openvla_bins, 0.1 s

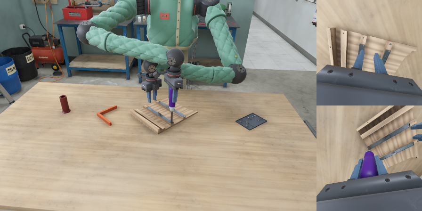R 71 -37 1175, -2 85 52, -41 -48 77, 33. L -36 -36 1365, 0 85 53, 75 -35 56, 28. Base. Camera 760, 0 -85 -53

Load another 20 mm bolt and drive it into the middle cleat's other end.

128 128 128 128 128 128 0 141 125 126 128 128 128 27 128 128 128
